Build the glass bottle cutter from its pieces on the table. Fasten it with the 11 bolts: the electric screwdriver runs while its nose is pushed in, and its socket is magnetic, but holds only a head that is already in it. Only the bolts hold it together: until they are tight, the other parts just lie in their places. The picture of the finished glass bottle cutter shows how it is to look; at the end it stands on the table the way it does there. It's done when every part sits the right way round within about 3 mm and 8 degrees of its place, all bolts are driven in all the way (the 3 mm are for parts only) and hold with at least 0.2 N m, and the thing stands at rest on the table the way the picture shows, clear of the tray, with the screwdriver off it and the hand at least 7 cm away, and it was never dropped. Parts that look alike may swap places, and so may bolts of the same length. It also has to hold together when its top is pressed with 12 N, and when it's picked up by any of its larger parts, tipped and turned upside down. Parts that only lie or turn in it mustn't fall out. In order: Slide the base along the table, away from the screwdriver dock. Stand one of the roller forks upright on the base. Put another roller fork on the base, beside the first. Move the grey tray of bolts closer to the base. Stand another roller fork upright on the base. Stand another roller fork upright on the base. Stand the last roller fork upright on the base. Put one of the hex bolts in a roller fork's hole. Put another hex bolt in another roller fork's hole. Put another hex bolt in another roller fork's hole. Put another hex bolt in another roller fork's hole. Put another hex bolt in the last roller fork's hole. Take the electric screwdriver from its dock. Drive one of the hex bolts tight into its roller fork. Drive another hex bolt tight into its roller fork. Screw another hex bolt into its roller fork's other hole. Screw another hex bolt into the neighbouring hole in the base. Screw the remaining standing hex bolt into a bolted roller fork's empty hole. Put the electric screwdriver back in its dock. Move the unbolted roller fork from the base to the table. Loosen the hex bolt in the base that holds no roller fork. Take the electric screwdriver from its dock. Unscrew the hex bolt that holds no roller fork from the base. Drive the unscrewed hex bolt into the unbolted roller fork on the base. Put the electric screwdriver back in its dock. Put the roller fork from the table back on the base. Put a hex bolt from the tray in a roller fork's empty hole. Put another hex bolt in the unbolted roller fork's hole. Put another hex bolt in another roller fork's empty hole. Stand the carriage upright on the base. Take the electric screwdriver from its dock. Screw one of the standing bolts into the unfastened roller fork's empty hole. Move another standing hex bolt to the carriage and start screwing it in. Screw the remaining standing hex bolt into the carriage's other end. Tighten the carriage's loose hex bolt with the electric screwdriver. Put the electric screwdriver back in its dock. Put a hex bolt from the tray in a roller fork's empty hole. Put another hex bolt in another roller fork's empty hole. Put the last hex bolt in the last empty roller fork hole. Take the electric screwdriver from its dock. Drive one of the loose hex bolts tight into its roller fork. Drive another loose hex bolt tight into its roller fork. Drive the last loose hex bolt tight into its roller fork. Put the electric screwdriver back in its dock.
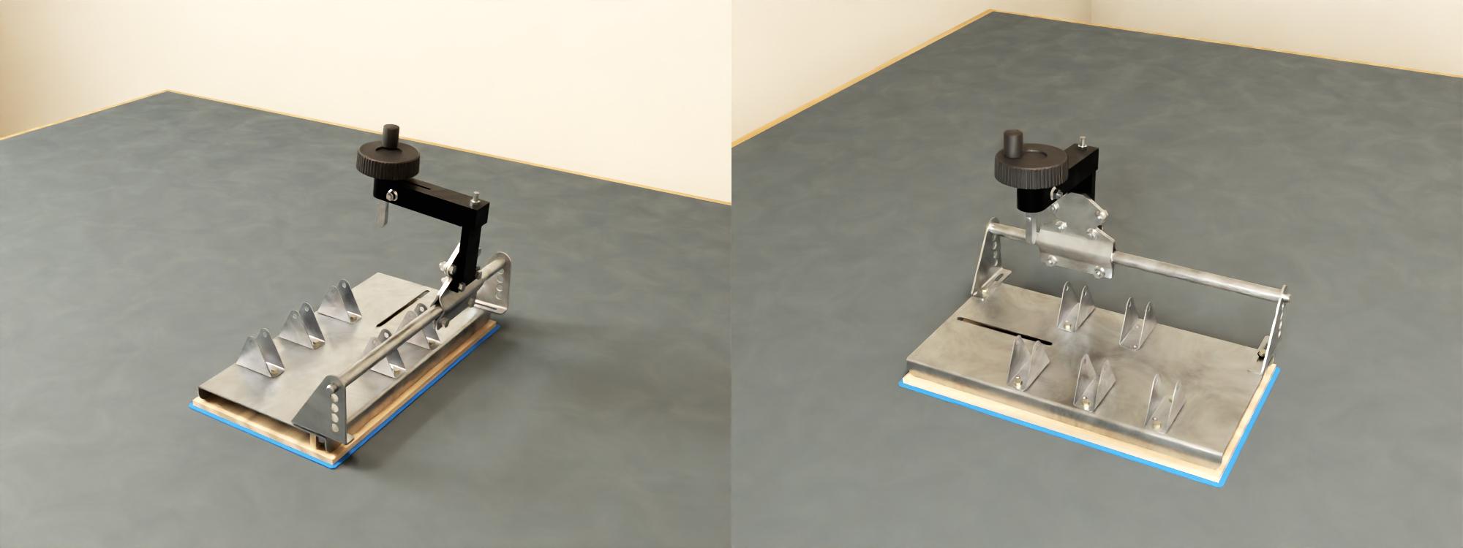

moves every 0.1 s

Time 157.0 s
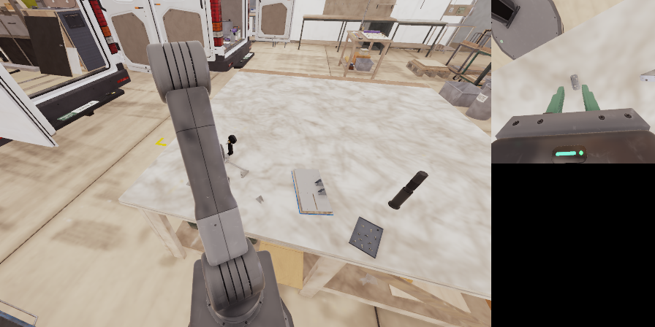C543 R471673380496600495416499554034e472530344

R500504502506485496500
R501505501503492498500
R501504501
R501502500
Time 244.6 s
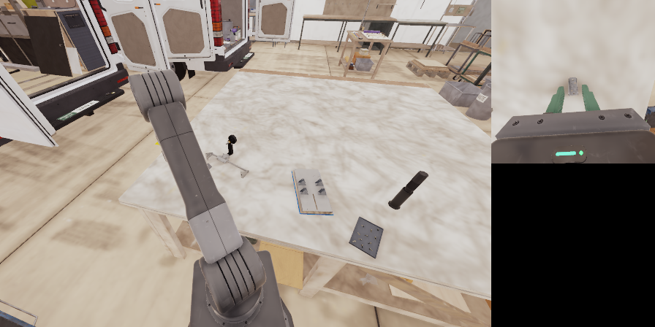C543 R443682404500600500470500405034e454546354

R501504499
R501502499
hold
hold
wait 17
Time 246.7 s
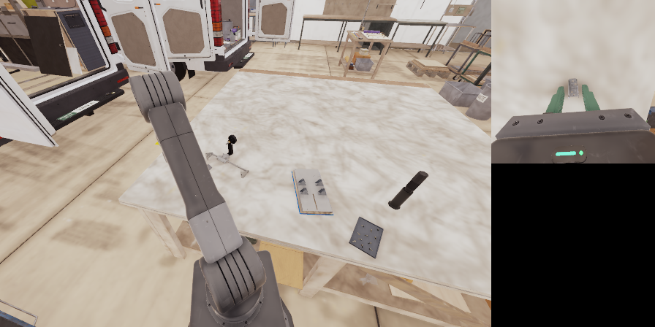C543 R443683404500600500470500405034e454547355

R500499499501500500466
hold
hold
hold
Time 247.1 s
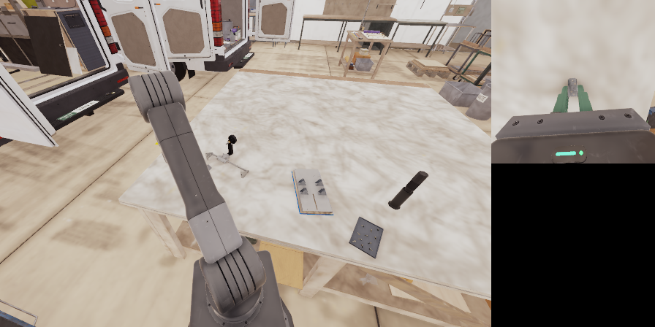C543 R443683404500600500470500405017e454546355

R501500500
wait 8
R501499499
R501496499
R500492499
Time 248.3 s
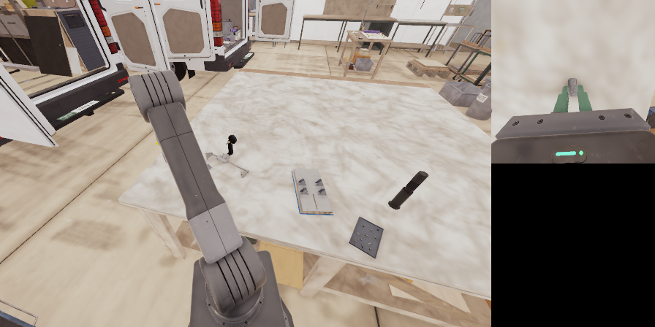C543 R443683404500600501470501405016e454546354

R500487499
R500485499
R501486499
R500490499
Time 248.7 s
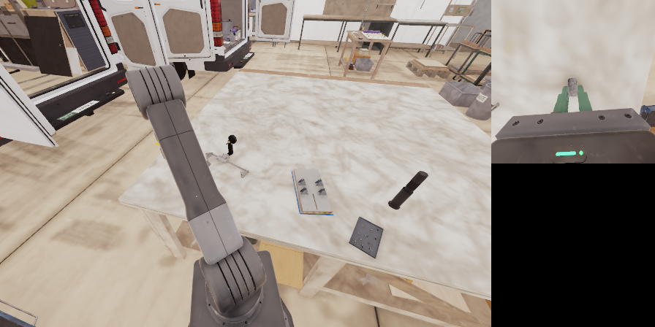C543 R443677404500600501470501405016e455543352

R500494500
hold
hold
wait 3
B498496500
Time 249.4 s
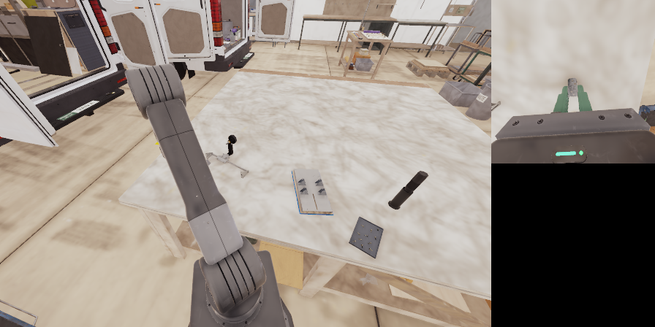C543 R442676404500600501470501405016e456542351

B494487500
B488474500
B483462500
B479453500
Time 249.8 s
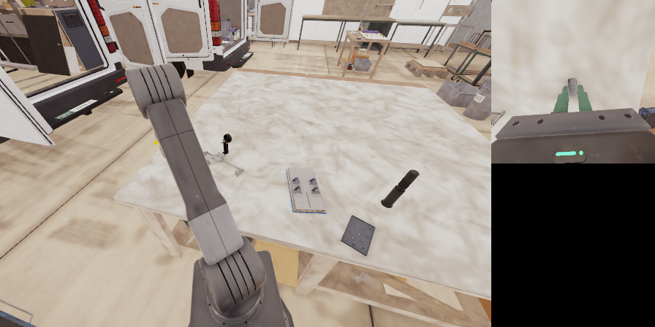C543 R445675401500600501470501405016e459540348

B476447500
R501500499 B474443500
B473443501
B474445501
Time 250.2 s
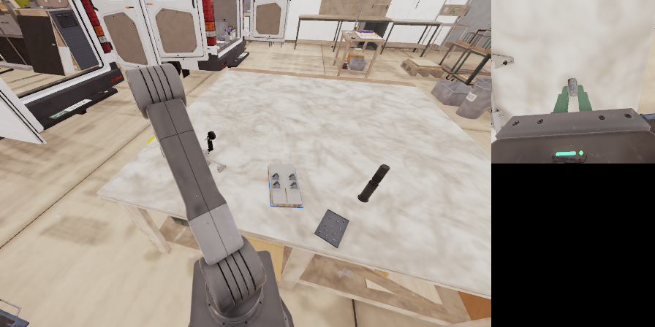C542 R440673407500600501469501405016e456538353

B477449500
B481456500
B485466500
B490478500
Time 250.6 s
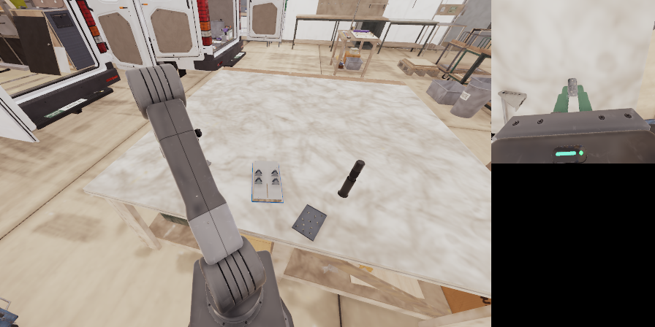C543 R441675403500600501470500405016e454541351

B495491500
hold
hold
hold
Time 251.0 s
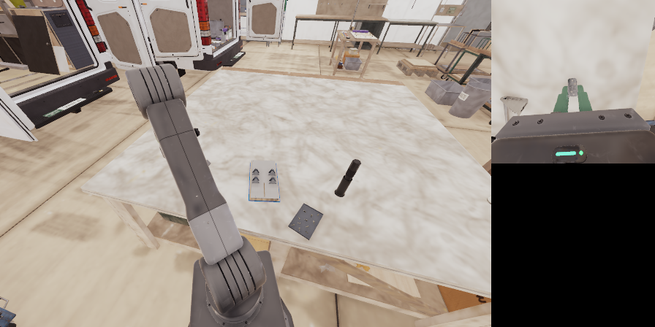C543 R438676407500600501468501405016e450541354

hold
hold
hold
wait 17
R502498500
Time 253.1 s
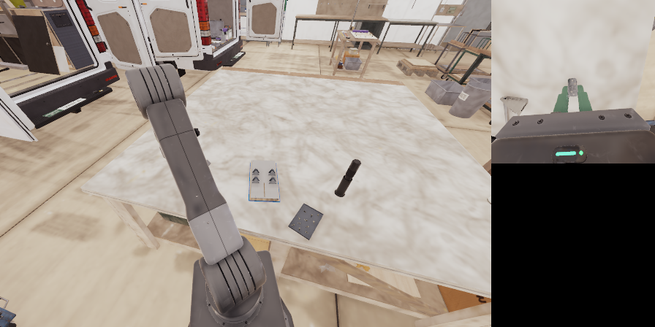C543 R438676407500600501468501405016e450541354

R504495500
R510492501500499500500
R519488503
R529485506500498500500
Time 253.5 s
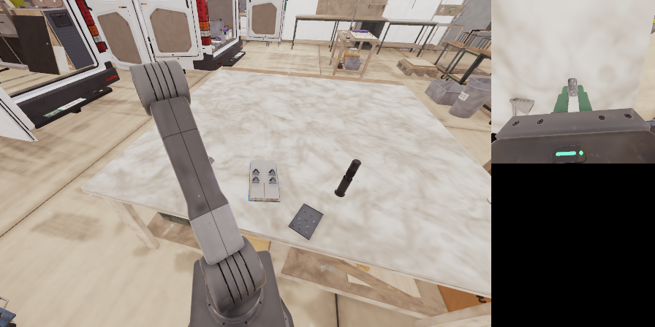C543 R444672408500600501469501405016e453539353

R539482509500497500500
R545482512500496500500
R547483514500496500500
R549486515500496500500
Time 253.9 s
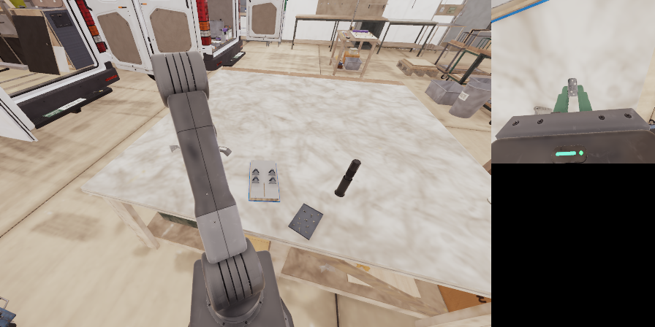C543 R462665413500600500475500403016e465535353

R551490515500497499500
R552493515500497499500
R551495517500496500500
R550496516500496500500
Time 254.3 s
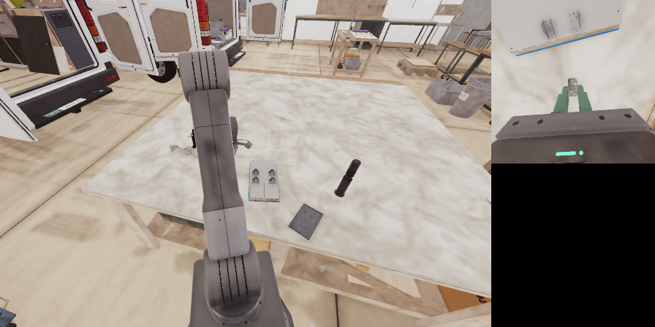C543 R484662420499600500480500402016e477535357

R550496515501496499500
R550496514501496499500
R549498515500496500500
R548500516500497500500
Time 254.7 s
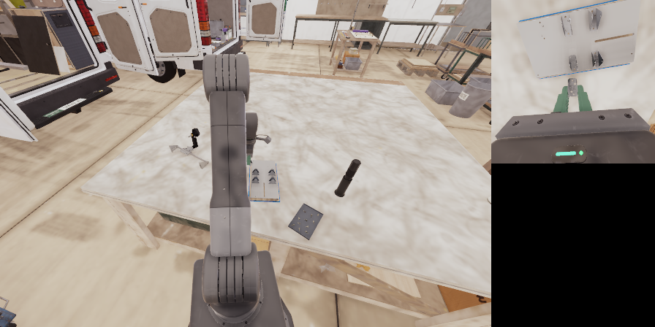C543 R506662425499600500487500401016e489539359

R548503516500497499500
R547506515500496499500
R546509514500496500500
R541510512501497500500
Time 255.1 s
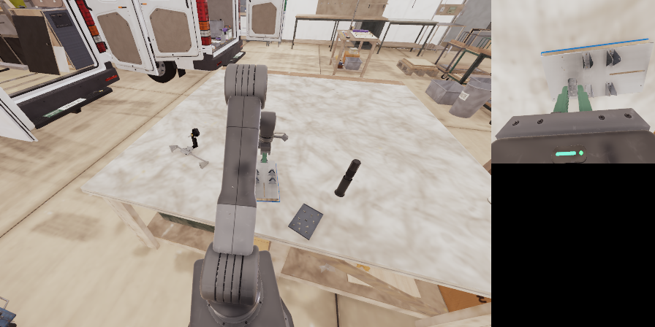C543 R526666431500600499492499400016e500545365

R533512511501498499500
R523513508500498499500
R513515504
R506515500
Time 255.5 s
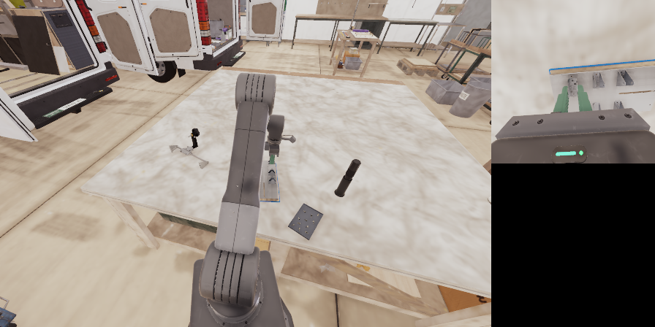C543 R534672434500600499495499400016e506552369

R502511499
R500506499501500500500
hold
hold
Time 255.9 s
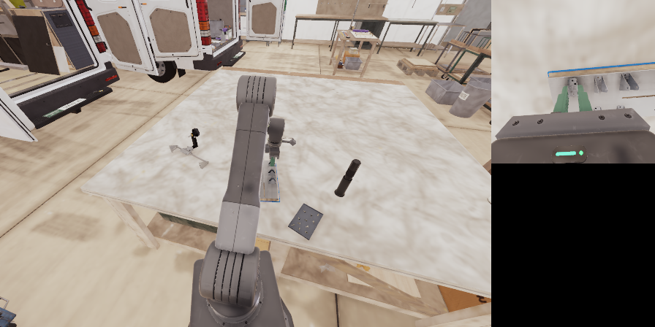C543 R535675434500600500495500400016e507554371

hold
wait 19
R499501500
R499502500
R499504500
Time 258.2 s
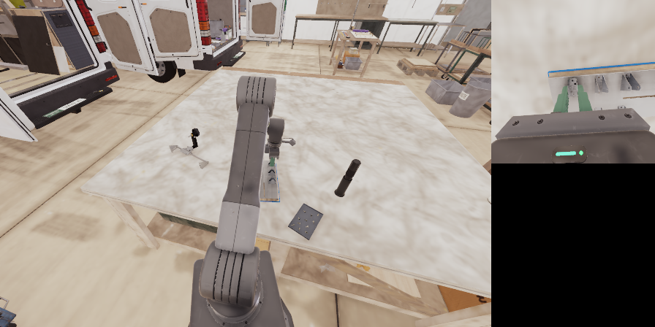C543 R535675434500600500495500400016e507554371

R499505500
R499506500
R499505499
R499503499
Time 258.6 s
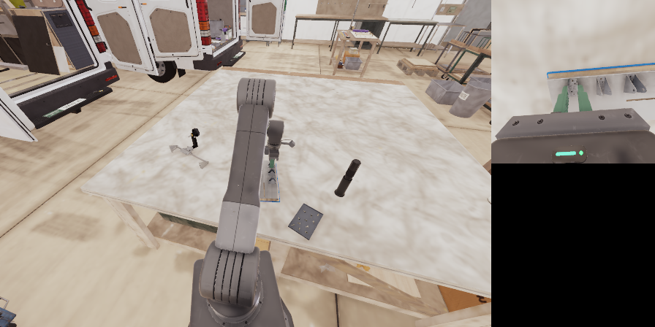C543 R535678434500600500495500400016e507556372

R500502499
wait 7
R500501499
R500500499
R499498499
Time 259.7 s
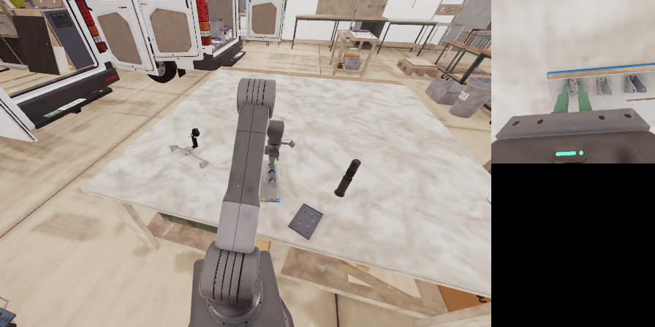C543 R535678434500600500495500400016e507556373

R499497499
hold
R500498499
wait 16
R500500499
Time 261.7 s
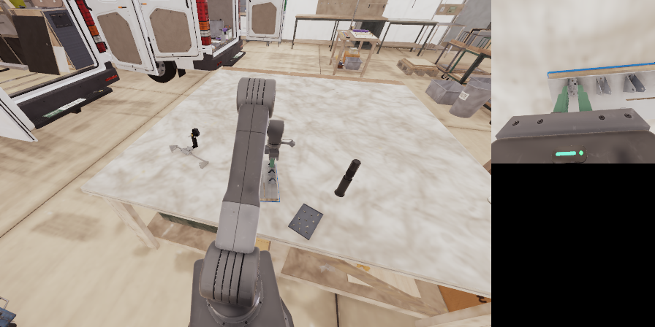C543 R535677434500600500495500400016e507555372

R500501499
R499502499
R499502499
R499502499
R499503499
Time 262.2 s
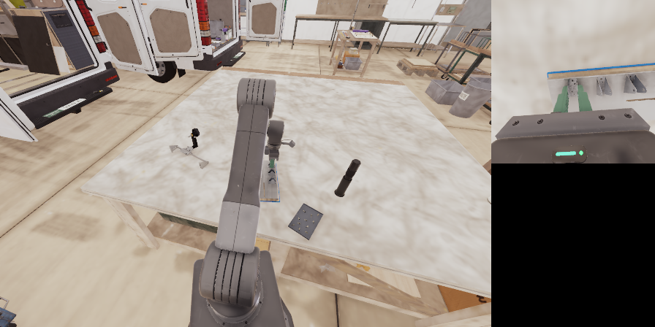C543 R535678435500600500495500400016e507556373

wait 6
R499502499
R499500499
R499499499
R499497499
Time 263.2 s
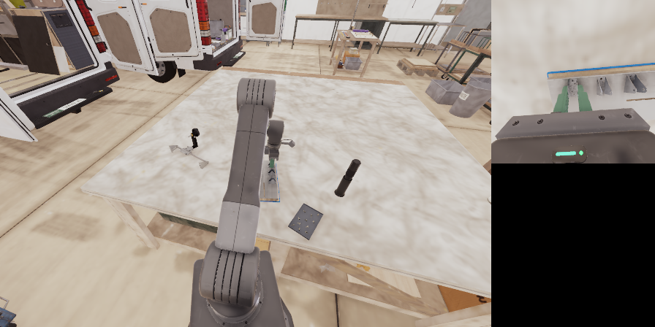C543 R534678434500600500495500400016e507556372

R499496499
R499496499
hold
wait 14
R499500499
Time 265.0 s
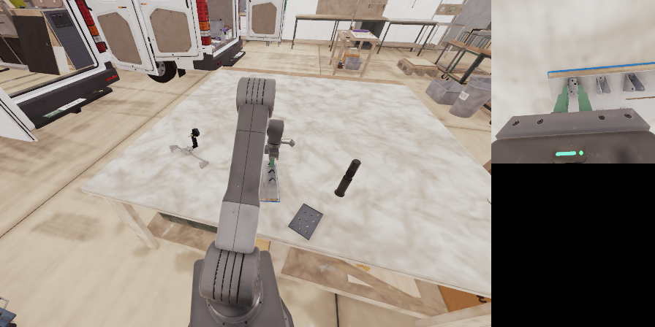C543 R534677434500600500495500400016e506555372

R499501499
R499502499
R499502499
R499502499
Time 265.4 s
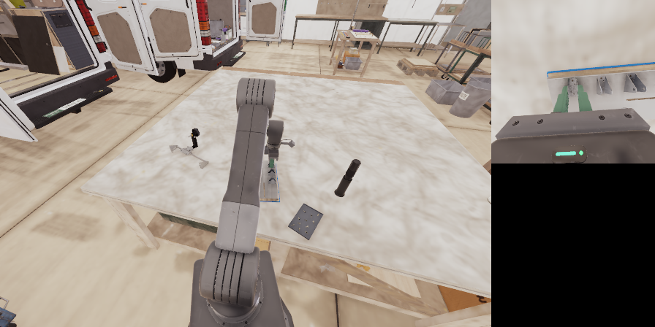C543 R534678434500600500495500400016e506556372

hold
R500501499
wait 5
R500500499500500500515
R500500499500500500512
hold
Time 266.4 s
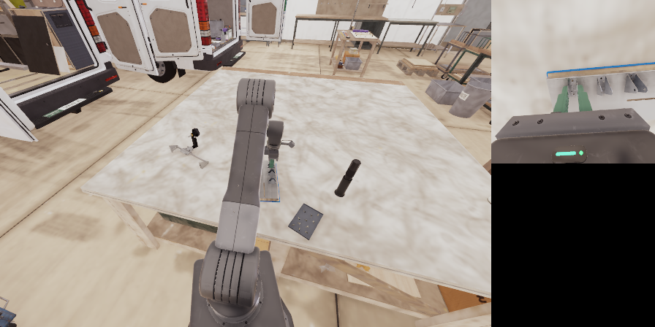C543 R534678434500600500495500400016e507556373

hold
hold
hold
R499498499
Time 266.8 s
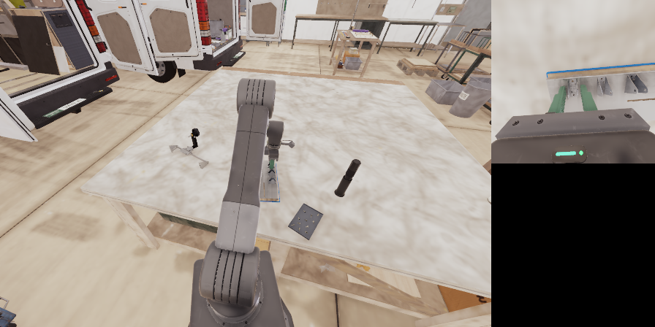C543 R534679434500600500495500400028e507556373

R499495499
R499490498
R499485498
R499483499
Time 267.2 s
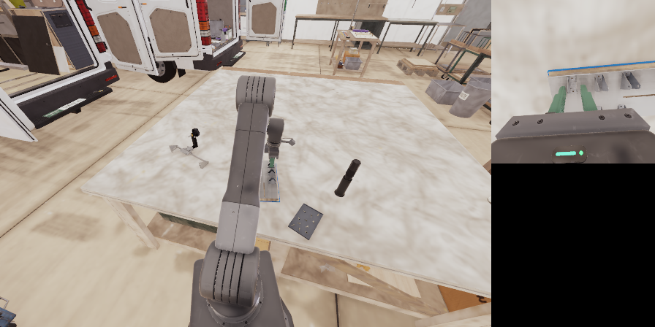C543 R534674434500600500495500400028e506554371

R499487499
R500491499
hold
hold
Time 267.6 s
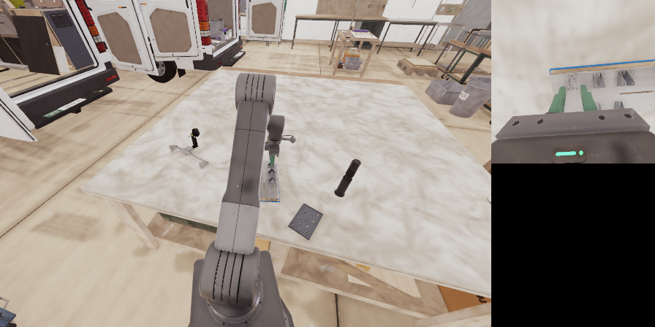C543 R534671434500600500495500400028e506552370

hold
hold
R499499499
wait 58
R500497498
R500495496500501499488
R503492487500502496500
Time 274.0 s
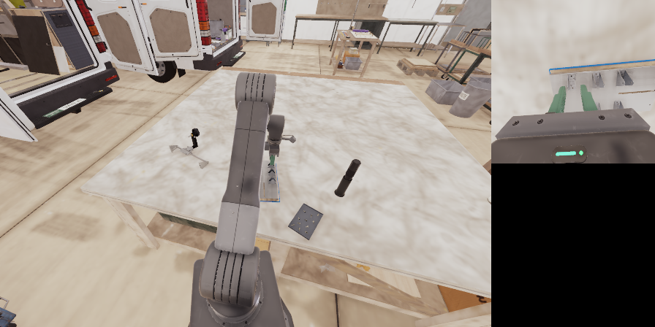C543 R534671434500600500495500400028e506551369

R506491477499504494500
R510490465499506492500
R514490458499507489500
R517490453498508487500
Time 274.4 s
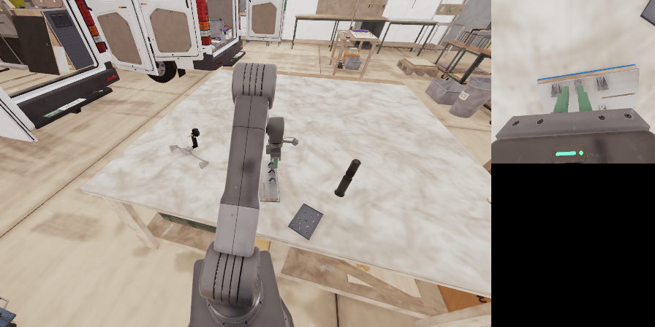C543 R538667423510600499488500401016e504543362

R518492450497509487500
R517496449497509487500
R514499450497509487500
R513500450496509487500
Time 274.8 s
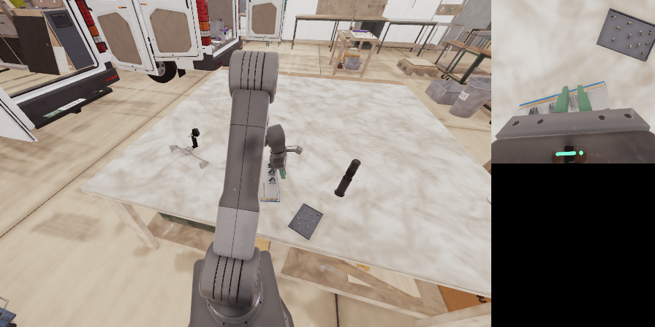C543 R545665399530595492473500404016e504536355

R514500449496509488500
R515502449496509488500
R515504449495509488500
R514507450494509488500
